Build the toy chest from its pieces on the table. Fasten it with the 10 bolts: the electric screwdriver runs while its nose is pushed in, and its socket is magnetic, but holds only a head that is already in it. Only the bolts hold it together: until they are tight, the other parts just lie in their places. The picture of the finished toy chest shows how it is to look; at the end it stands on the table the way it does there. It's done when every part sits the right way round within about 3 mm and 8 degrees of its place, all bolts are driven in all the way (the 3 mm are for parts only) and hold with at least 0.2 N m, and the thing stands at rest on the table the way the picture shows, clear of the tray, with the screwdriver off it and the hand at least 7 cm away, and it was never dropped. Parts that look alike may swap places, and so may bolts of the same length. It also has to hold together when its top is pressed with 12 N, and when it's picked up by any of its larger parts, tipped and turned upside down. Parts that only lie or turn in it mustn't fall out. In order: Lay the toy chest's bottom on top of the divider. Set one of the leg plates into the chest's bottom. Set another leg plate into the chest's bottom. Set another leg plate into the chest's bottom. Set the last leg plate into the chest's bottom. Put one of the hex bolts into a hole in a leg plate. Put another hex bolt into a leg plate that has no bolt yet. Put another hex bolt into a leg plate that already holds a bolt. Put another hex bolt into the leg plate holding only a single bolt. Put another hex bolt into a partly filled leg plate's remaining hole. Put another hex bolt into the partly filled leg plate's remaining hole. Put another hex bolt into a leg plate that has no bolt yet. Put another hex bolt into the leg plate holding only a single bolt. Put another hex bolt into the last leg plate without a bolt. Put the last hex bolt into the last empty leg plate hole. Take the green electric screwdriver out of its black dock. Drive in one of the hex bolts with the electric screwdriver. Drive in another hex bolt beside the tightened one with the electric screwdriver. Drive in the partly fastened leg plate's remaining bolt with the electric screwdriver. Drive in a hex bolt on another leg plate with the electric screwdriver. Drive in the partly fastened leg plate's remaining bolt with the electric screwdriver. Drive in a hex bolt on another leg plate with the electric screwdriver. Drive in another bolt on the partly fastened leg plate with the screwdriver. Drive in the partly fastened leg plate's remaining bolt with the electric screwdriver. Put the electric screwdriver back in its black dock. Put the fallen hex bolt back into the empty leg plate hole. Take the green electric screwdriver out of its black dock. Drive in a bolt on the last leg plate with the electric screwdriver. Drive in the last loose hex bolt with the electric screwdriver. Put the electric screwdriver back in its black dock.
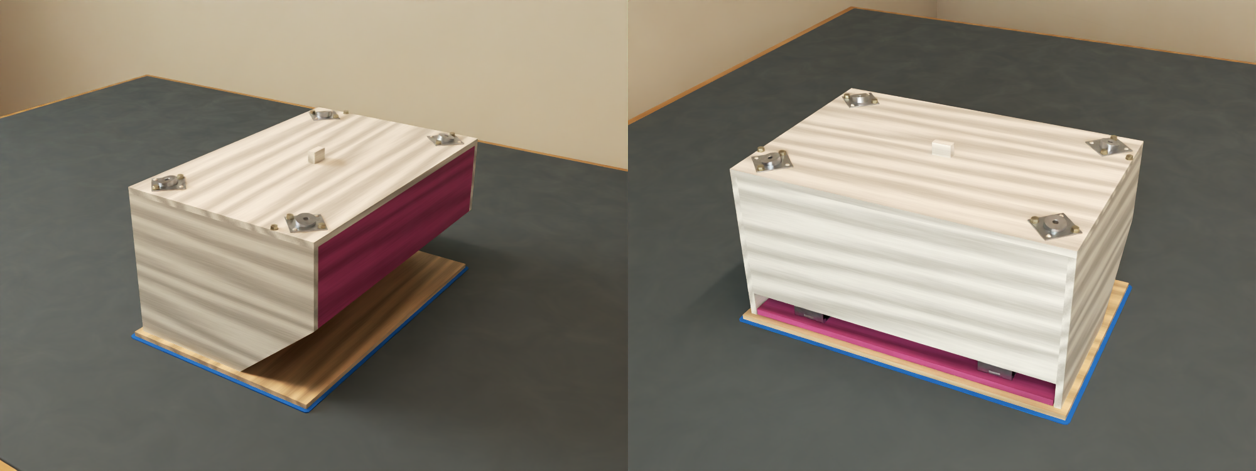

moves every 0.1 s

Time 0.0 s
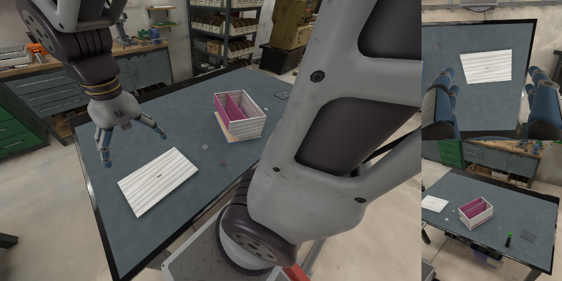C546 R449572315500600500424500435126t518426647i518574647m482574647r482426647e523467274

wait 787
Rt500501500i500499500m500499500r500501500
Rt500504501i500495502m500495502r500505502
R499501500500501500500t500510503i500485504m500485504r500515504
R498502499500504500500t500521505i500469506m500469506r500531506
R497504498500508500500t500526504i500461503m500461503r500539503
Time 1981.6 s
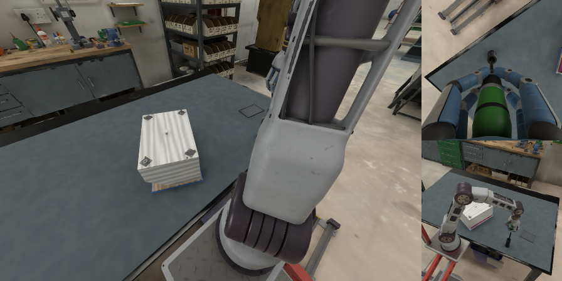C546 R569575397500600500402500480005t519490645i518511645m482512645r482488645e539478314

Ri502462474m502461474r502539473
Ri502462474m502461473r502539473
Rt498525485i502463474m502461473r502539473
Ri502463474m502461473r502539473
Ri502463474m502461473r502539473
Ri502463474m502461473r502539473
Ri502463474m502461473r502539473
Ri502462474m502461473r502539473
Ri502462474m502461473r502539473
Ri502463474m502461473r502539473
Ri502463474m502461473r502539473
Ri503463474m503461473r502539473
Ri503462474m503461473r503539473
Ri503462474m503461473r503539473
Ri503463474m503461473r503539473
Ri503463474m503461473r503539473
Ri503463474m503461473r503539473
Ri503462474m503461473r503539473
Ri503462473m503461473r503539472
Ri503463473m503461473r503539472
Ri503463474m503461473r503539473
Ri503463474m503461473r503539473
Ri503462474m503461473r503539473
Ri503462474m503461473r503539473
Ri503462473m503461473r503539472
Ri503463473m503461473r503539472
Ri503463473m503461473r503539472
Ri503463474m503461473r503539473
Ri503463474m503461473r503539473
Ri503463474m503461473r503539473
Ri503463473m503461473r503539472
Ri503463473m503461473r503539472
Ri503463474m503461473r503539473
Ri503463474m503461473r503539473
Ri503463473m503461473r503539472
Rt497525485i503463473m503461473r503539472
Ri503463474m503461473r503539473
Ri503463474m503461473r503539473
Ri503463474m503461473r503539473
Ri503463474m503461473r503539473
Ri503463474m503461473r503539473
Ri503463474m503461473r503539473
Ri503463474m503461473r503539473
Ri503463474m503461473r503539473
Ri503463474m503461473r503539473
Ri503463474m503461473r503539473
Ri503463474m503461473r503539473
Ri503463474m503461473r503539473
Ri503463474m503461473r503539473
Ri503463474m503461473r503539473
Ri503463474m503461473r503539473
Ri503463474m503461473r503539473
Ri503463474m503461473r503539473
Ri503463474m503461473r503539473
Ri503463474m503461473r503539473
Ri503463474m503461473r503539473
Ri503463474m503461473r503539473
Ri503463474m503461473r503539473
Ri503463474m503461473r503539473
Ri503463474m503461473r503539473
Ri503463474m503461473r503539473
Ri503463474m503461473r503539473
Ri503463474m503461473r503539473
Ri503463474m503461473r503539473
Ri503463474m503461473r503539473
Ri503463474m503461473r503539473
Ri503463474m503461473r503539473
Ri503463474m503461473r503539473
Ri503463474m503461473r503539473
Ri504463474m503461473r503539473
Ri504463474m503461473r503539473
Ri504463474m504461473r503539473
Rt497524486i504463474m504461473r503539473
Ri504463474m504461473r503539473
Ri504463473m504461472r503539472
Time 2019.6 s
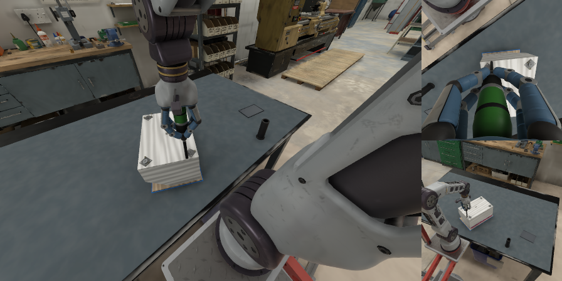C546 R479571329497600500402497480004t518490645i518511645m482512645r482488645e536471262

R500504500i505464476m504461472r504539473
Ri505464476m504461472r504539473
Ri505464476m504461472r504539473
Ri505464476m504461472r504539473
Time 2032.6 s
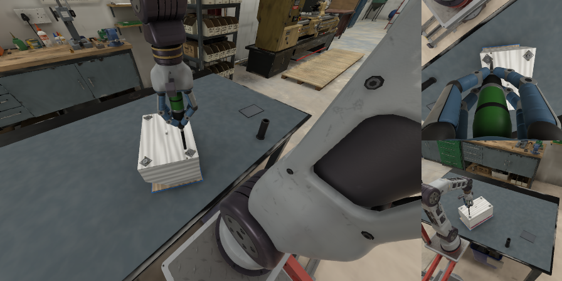C546 R477566335499600500402499480004t519490645i518510645m482512645r482488645e532470266

R502503493i505464475m505461472r505539472
R501502496i505464475m505461472r505539472
R500501499i505464475m505461472r505539472
R499501500i505464475m505461472r505539472
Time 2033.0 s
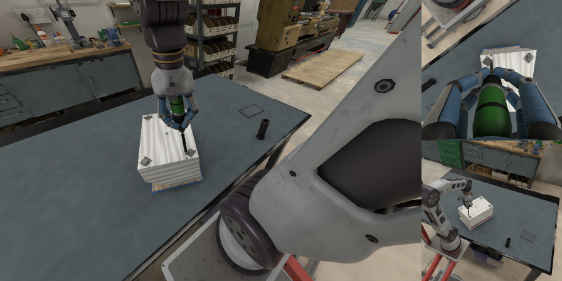C546 R477567334499600500402499480004t519490645i518510645m482512645r482488645e533470265

Ri505464475m505461472r505539472
Ri505464475m505461472r505539472
Ri505464475m505461472r505539472
Ri505464475m505461472r505539472
Ri505464475m505461472r505539472
Ri505464475m505461472r505539472
Ri505464475m505461472r505539472
Ri505464475m505461472r505539472
Ri505464475m505461472r505539472
Ri505464475m505461472r505539472
Ri505464475m505461472r505539472
Ri505464475m505461472r505539472
Ri505464475m505461472r505539472
Ri505464475m505461472r505539472
Ri505464475m505461472r505539472
Ri505464475m505461472r505539472
Ri505464475m505461472r505539472
Ri505464475m505461472r505539472
Ri505464475m505461472r505539472
Ri505464475m505461472r505539472
Ri505464475m505461472r505539472
Ri505464475m505461472r505539472
Ri505464475m505461472r505539472
Ri505464475m505461472r505539472
Ri505464475m505461472r505539472
Ri505464475m505461472r505539472
Ri505464475m505461472r505539472
Ri505464475m505461472r505539472
Ri505464475m505461472r505539472
Ri505464475m505461472r505539472
Ri505464475m505461472r505539472
Ri505464475m505461472r505539472
Ri505464475m505461472r505539472
Ri505464475m505461472r505539472
Ri505464475m505461472r505539472
Ri505464475m505461472r505539472
Ri505464475m505461472r505539472
Ri505464475m505461472r505539472
Ri505464475m505461472r505539472
Ri505464475m505461472r505539472
Ri505464475m505461472r505539472
Ri505464475m505461472r505539472
Ri505464475m505461472r505539472
Ri505464475m505461472r505539472
Ri505464475m505461472r505539472
R500500500i505464475m505461472r505539472
R500502500i505464475m505461472r505539472
R500504500i505464475m505461472r505539472
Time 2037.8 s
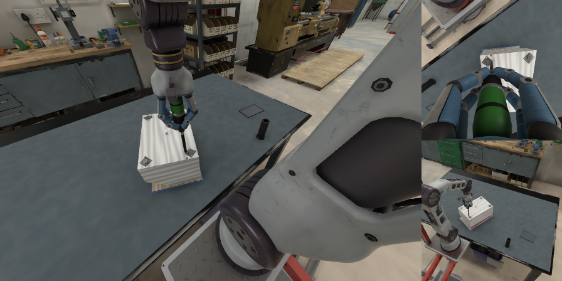C546 R477568334499600500402499480004t519490645i518510645m482512645r482488645e533470265

R500504500i505464475m505461472r505539472
R500504500i505464475m505461472r505539472
R500505500i505464475m505461472r505539472
R500505500i505464475m505461472r505539472
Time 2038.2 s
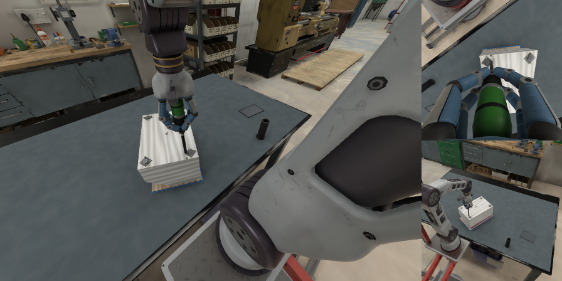C546 R477569334499600500402499480004t519490645i518510645m482512645r482488645e532470266

Ri505464476m505461472r505539473
Ri505464476m505461472r505539473
R500503500i505464475m505461472r505539472
R500504500i505464475m505461472r505539472
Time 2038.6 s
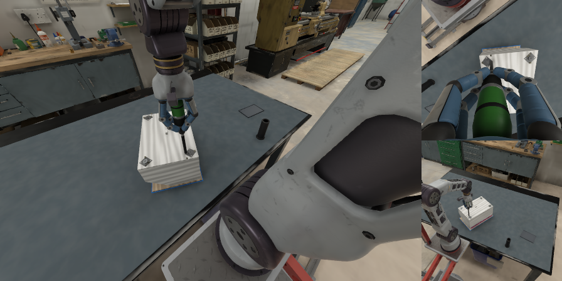C546 R477570334499600500402499480004t519490645i518510645m482512645r482488645e532470266

Ri505464476m505461473r505539473
Ri505464476m505461473r505539473
R500503500i505464476m505461473r505539473
R500504500i505464475m505461472r505539472
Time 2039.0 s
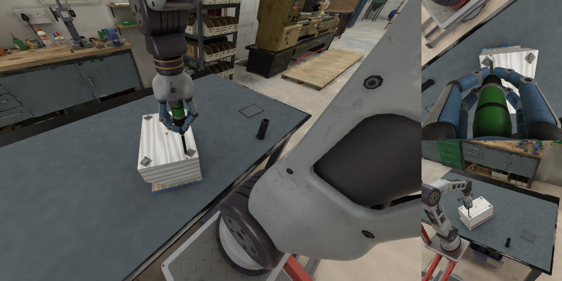C546 R477570334499600500402499480004t519490645i518510645m482512645r482488645e532470266

Ri505464475m505461472r505539472
R500504500i505464476m505461473r505539473
Ri505464476m505461473r505539473
R500504500i505464476m505461473r505539473
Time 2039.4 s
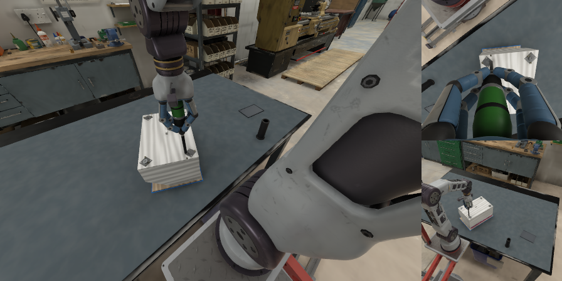C546 R477570334499600500402499480004t519490645i518510645m482512645r482488645e532470266

Ri505464476m505461473r505539473
Ri505464476m505461473r505539473
R500504500i505464476m505461473r505539473
Ri505464476m505461473r505539473
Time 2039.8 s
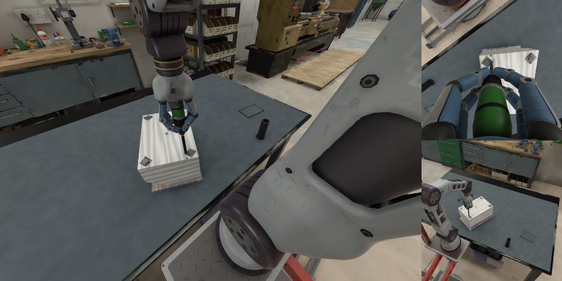C546 R477571334499600500402499480004t519490645i518510645m482512645r482488645e532470267

Ri505464476m505461473r505539473
R500504500i505464476m505461473r505539473
Ri505464476m505461473r505539473
Ri505464476m505461473r505539473
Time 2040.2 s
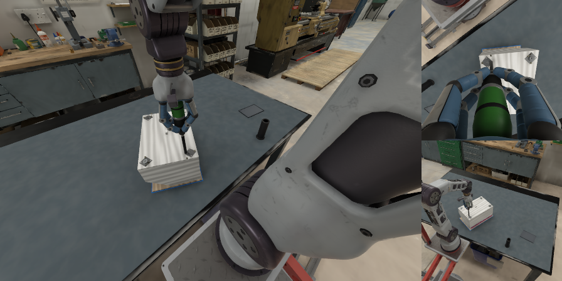C545 R477571334499600500402499480004t519490645i518510645m482512645r482488645e531470267

Ri505464476m505461473r505539473
R501504499i505464476m505461473r505539473
Ri505464476m505461473r505539473
R500504500i505464476m505461473r505539473
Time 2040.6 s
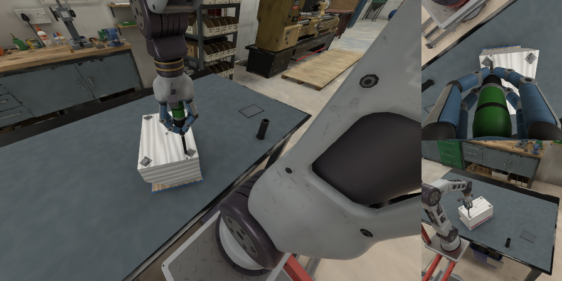C546 R477571334499600500402499480004t519490645i518510645m482512645r482488645e532470267

Ri505464476m505461473r505539473
R500504500i505464476m505461473r505539473
Ri505464476m505461473r505539473
Ri505464476m505461473r505539473
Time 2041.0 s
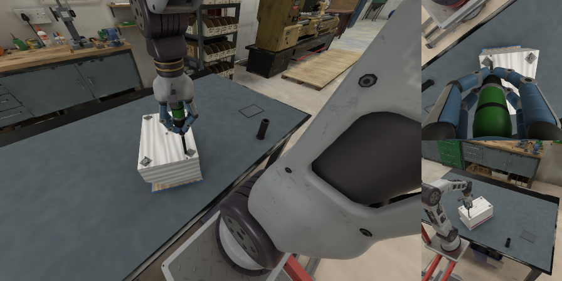C546 R477571334499600500402499480004t519490645i518510645m482512645r482488645e531470267

R500504500i505464476m505461473r505539473
R500505500i505464476m505461473r505539473
Ri505464476m505461473r505539473
Ri505464476m505461473r505539473
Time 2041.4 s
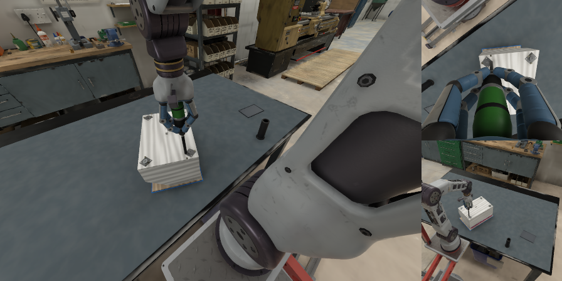C545 R477571334499600500402499480004t519490645i518510645m482512645r482488645e531470267

Ri505464476m505461473r505539473
Ri505464476m505461473r505539473
Ri505464476m505461473r505539473
Ri505464476m505461473r505539473
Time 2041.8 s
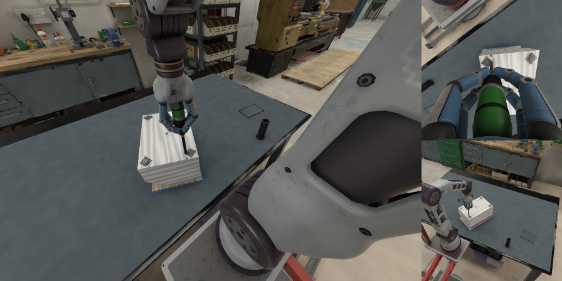C545 R477571334499600500402499480004t519490645i518510645m482512645r482488645e531470267

Ri505464476m505461473r505539473
Ri505464476m505461473r505539473
Ri505464476m505461473r505539473
Ri505464476m505461473r505539473
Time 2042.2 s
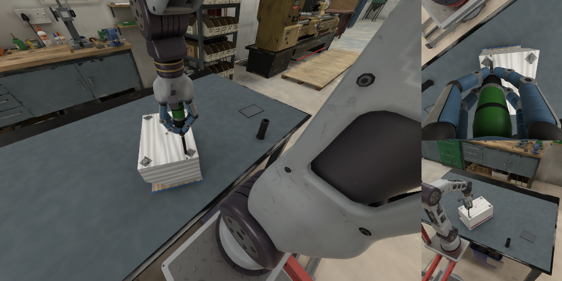C546 R477571334499600500402499480004t519490645i518510645m482512645r482488645e531470267

R500504499i505464476m505461473r505539473
Ri505464476m505461473r505539473
R500504500i505464476m505461473r505539473
Ri505464476m505461473r505539473
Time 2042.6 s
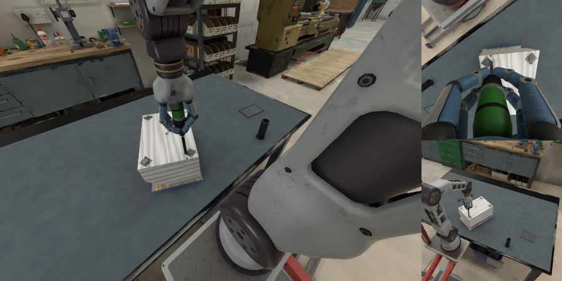C545 R477572334499600500402499480004t518490645i518510645m482512645r482489645e531470267

Ri505465476m505461472r505538473
Ri505464476m505461473r505539473
Ri505464476m505461473r505539473
Ri505464476m505461473r505539473
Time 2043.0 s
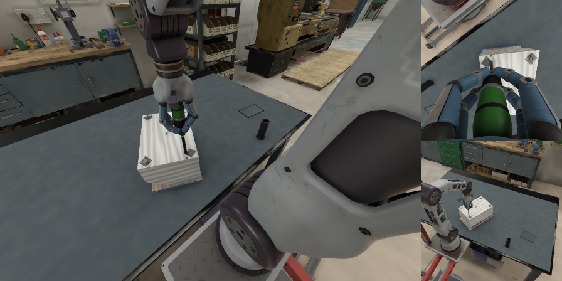C545 R477572334499600500402499480004t519490645i518510645m482512645r482488645e531470267

Ri505464476m505461473r505539473
Ri505464476m505461473r505539473
Ri505464476m505461473r505539473
Ri505464476m505461473r505539473
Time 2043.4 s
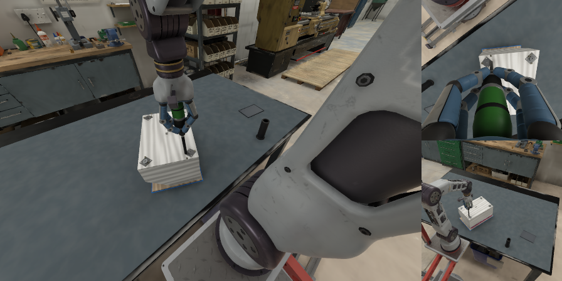C545 R477572334499600500402499480004t519490645i518510645m482512645r482488645e531470267

Ri505464476m505461473r505539473
Ri506464476m505461473r505539473
Ri506464476m505461473r505539473
Ri506464476m505461473r505539473
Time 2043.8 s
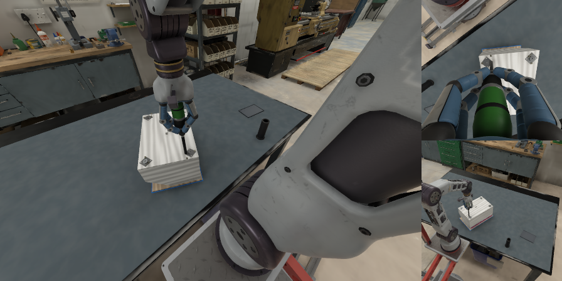C545 R477572334499600500402499480004t519490645i518510645m482512645r482488645e531470267

Ri506464476m505461473r505539473
Ri506464476m505461473r505539473
R501503499i506464476m505461473r505539473
R501501499i506464476m505461473r505539473
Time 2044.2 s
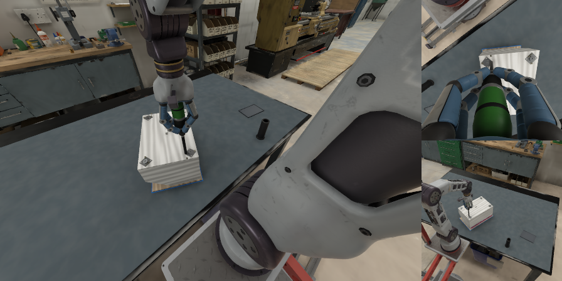C546 R477571334499600500402499480004t519490645i518510645m482512645r482488645e531470267

R501497500i506464476m505461473r505539473
R501494500i506464476m505461473r505539473
R503492501i506464476m505461473r505539473
R506489503i506464475m505461472r505539472
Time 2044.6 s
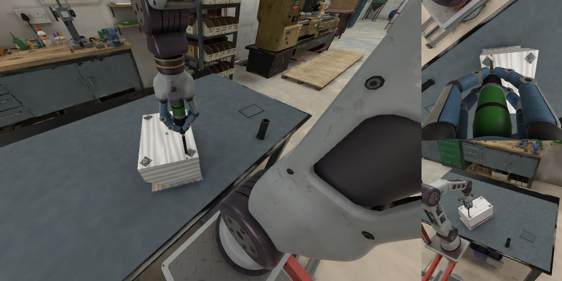C546 R478569334499600500402499480004t519490645i518511645m482512645r482488645e532470266

R510488507i506464475m505461472r505539472
R513489510i506464475m505461472r505539472
R514491510i506464475m505461472r505539472
R512494508i506464475m505461472r505539472
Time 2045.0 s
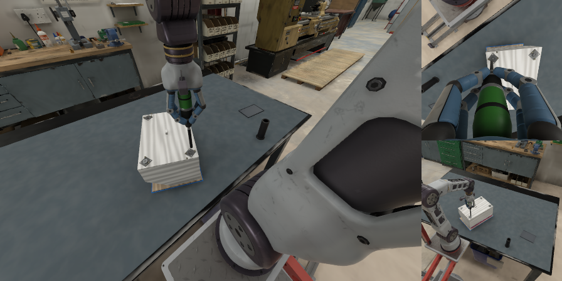C546 R483565338499600500402499480004t519490645i518510645m482512645r482488645e532470264

R507497506i506464475m505461472r505539472
R504498503i506464476m505461473r505539473
Ri506464476m505461473r505539473
Ri506464475m505461472r505539472
Ri506464475m505461472r505539472
Ri506464475m505461472r505539472
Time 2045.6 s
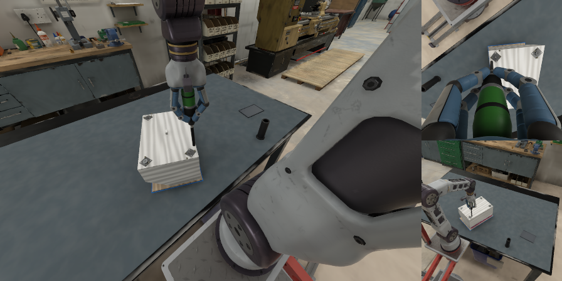C546 R484565339499600500402499480004t519490645i518511645m482512645r482488645e532470264

Ri506464475m505461472r505539472
Ri506464476m505461473r505539473
Ri506464476m505461473r505539473
Ri506464475m505461472r505539472
Ri506464475m505461472r505539472
Ri506464475m505461472r505539472
Ri506464476m505461473r505539473
Ri506464476m505461473r505539473
Ri506464475m505461472r505539472
Ri506464475m505461472r505539472
Ri506464475m505461472r505539472
Ri506464476m505461473r505539473
Ri506464476m505461473r505539473
Ri506464475m505461472r505539472
Rt496525484i506464475m505461472r505539472
Ri506464475m505461472r505539472
Ri506464476m505461473r505538473
Ri506464476m505461473r505538473
Ri506464476m505461473r505538473
Ri506464476m505461473r505538473
Ri506464476m505461473r505538473
Ri506464476m505461473r505538473
Ri506464476m505461473r505538473
Ri506464476m505461473r505538473
Ri506464476m505461473r505538473
Ri506464476m505461473r505538473
Ri506464476m505461473r505538473
Ri506464476m505461473r505538473
Ri506464476m505461473r505538473
Ri506464476m505461473r505538473
Ri506464476m505461473r505538473
Ri505464476m505461473r505538473
Ri505464475m505461472r505538473
Ri505464475m505461472r505538473
Ri505464476m505461473r505538473
Ri505464476m505461473r505538473
Ri505464475m505461472r505538473
Ri505464475m505461472r505538473
Ri505464475m505461472r505538473
Ri505464475m505461472r505538473
Ri505464475m505461472r505538473
Ri505464475m505461472r505538473
Ri505464475m505461472r505538473
Ri505464475m505461472r505538473
Ri505464475m505461472r505538473
Ri505464475m505461472r505538473
Ri505464475m505461472r505538473
Ri505464475m505461472r505538473
Ri505464475m505461472r505538473
Ri505464475m505461472r505538473
Ri505464475m505461472r505538473
Ri505464475m505461472r505538473
Ri505464475m505461472r505538473
Ri505464475m505461472r505538473
Rt497525484i505464475m505461472r505538473
Ri505464475m505461472r505538473
Ri505464475m505461472r505538473
Ri505464475m505461473r505538473
Ri505464475m505461473r505538473
Ri505464475m505461473r505538473
Ri505464475m505461473r505538473
Ri505464475m505461473r505538473
Ri505464475m505461473r505538473
Ri505464475m505461473r505538473
Ri505464475m505461473r505538473
Ri505464475m505461473r505538473
Ri505464475m505461473r505538473
Ri505464475m505461473r505538473
Ri505464475m505461473r505538473
Ri505464475m505461473r505538473
Ri505464475m505461473r505538473
Ri505464475m505461473r505538473
Ri505464475m505461473r505538473
R500500499i505464475m505461473r505538473
R501501497i505464475m505461473r505538473
R501502494i505464475m505461473r505538473
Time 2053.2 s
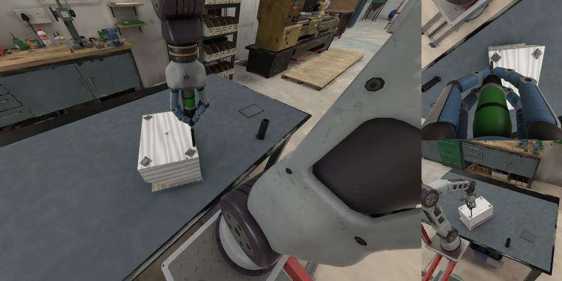C546 R485566338499600500402499480004t518490645i518510645m482512645r482488645e532470263

R501502493i505464475m505461473r505538473
R501502494i505464475m505461473r505538473
R501503496i505464475m505461473r505538473
Ri505464475m505461473r505538473
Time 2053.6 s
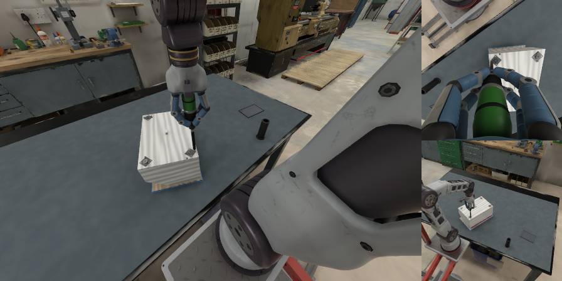C546 R485567336499600500402499480004t518490645i518510645m482512645r482488645e533471262

R500501499i505464475m505461473r505538473
Ri505464475m505461473r505538473
Ri505464475m505461473r505538473
Ri505464475m505461473r505538473
Ri505464475m505461473r505538473
Ri505464475m505461473r505538473
Ri505464475m505461473r505538473
Ri505464475m505461473r505538473
Ri505464475m505461473r505538473
Ri505464475m505461473r505538473
Ri505464475m505461473r505538473
Ri505464475m505461473r505538473
Ri505464475m505461473r505538473
Ri505464475m505461473r505538473
Ri505464475m505461473r505538473
Ri505464475m505461473r505538473
Ri505464475m505461473r505538473
Ri505464475m505461473r505538473
Rt497525485i505464475m505461473r505538473
Ri505464475m505461473r505538473
Ri505464475m505461473r505538473
Ri505464475m505461473r505538473
Ri505464475m505461473r505538473
Ri505464475m505461473r505538473
Ri505464475m505461473r505538473
Ri505464475m505461473r505538473
Ri505464475m505461473r505538473
Ri505464475m505461473r505538473
Ri505464475m505461473r505538473
Ri505464475m505461473r505538473
Ri505464475m505461473r505538473
Ri505464475m505461473r505538473
Ri505464475m505461473r505538473
Ri505464475m505461473r505538473
Ri505464475m505461473r505538473
Ri505464475m505461473r505538473
Ri505464475m505461473r505538473
Ri505464475m505461473r505538473
Ri505464475m505461473r505538473
Ri505464475m505461473r505538473
Ri505464475m505461473r505538473
Ri505464475m505461473r505538473
Ri505464475m505461473r505538473
Ri505464475m505461473r505538473
Ri505464475m505461473r505538473
Ri505464475m505461473r505538473
Ri505464475m505461473r505538473
R499499502499501500500i505464475m505461473r505538473
R499500503499501499500i505464475m505461473r505538473
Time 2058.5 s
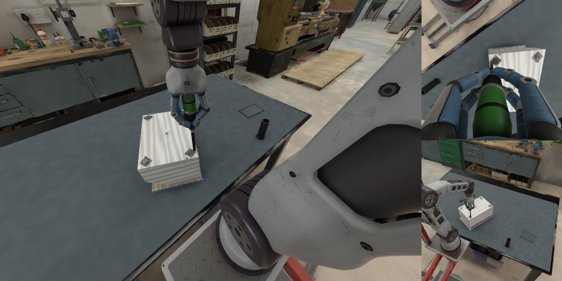C546 R485567336499600500402499481004t518490645i518510645m482512645r482488645e533471262

R499500502499500499500i505464475m505461473r505538473
Ri505464475m505461473r505538473
Ri505464475m505461473r505538473
Ri505464475m505461473r505538473
Ri505464475m505461473r505538473
Ri505464475m505461473r505538473
Ri505464475m505461473r505538473
Ri505464475m505461473r505538473
Ri505464475m505461473r505538473
Ri505464475m505461473r505538473
Ri505464475m505461473r505538473
Ri505464475m505461473r505538473
Ri505464475m505461473r505538473
Ri505464475m505461473r505538473
Ri505464475m505461473r505538473
Ri505464475m505461473r505538473
Ri505464475m505461473r505538473
Ri505464475m505461473r505538473
Ri505464475m505461473r505538474
Ri505464475m505461473r505538474
Ri505464475m505461473r505538473
Ri505464475m505461473r505538473
Ri505464475m505461473r505538473
Ri505464475m505461473r505538474
Ri505464475m505461473r505538474
Ri505464475m505461473r505538474
Ri505464475m505461473r505538473
Ri505464475m505461473r505538473
Ri505464475m505461473r505538474
Ri505464475m505461473r505538474
Ri505464475m505461473r505538474
Ri505464475m505461473r505538473
Ri505464475m505461473r505538474
Ri505464475m505461473r505538474
Ri505464475m505461473r505538474
Ri505464475m505461473r505538474
Ri505464475m505461473r505538474
Ri505464475m505461473r505538474
Ri505464475m505461473r505538474
Ri505464475m505461473r505538474
Ri505464475m505461473r505538474
Ri505464475m505461473r505538474
Ri505464475m505461473r505538474
Ri505464475m505461473r505538474
Ri505464475m505461473r505538474
Ri505464475m505461473r505538474
R500500500i505464475m505461473r505538474
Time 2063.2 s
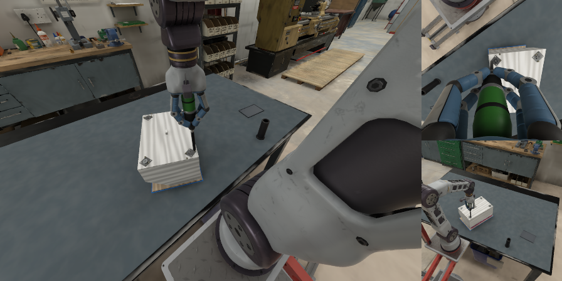C546 R485567336500600499402500481004t518490645i518510645m482512645r482488645e532470263

R500502501i505464475m505461473r505538474
R500504501499501500500i505464475m505461473r505538474
R500505500i505464475m505461473r505538474
R500505500i505464475m505461473r505538474
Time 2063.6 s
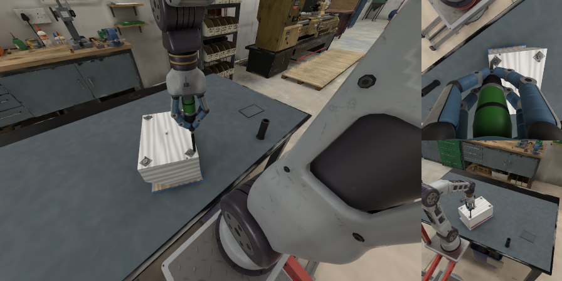C546 R485569337500600498402500482004t518490645i518510645m482512645r482488645e531470264

R500505500i505464475m505461473r505538474
R500505500i505464475m505461473r505538474
R500504499i505464475m505461473r505538474
Ri505464475m505461473r505538474
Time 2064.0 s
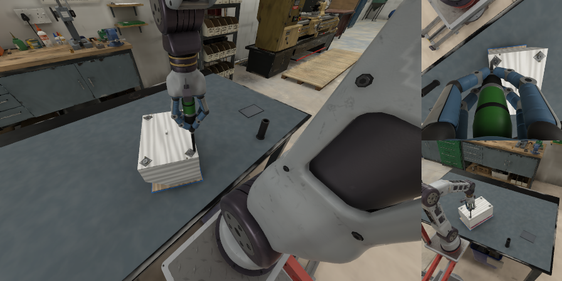C546 R484570337500600498402500482004t518490645i518510645m482512645r482488645e531470265

R500504499i505464475m505461473r505538474
Ri505464475m505461473r505538474
Ri505464475m505461473r505538474
Ri505464475m505461473r505538474
